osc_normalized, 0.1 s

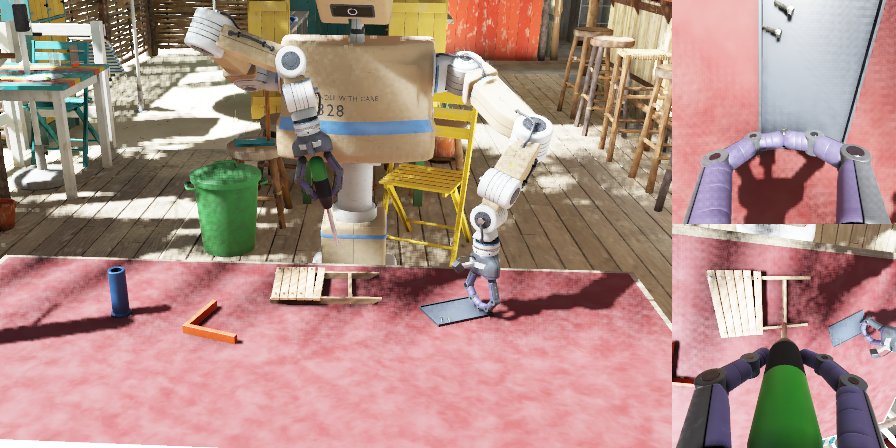R 348 -63 267, 3 24 -97, 1 97 24, 28, tips 0 -22 145, 0 23 146. L 415 312 10, 0 0 -100, -86 -52 0, 0, tips 0 7 130, 0 -6 130. Base. Camera 1936 49 828, -93 -5 -37, -5 100 0

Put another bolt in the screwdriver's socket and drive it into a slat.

[0.000, 0.000, 0.000, 0.000, 0.000, 0.000, 0.79, 0.000, 0.000, 0.000, 0.000, 0.000, 0.000, -0.012, -0.054, 0.098, -0.057, -0.003, -0.028, 1.00, 0.000, 0.000, 0.000, 0.000, 0.007, -0.005, 0.000, 0.000, 0.000]
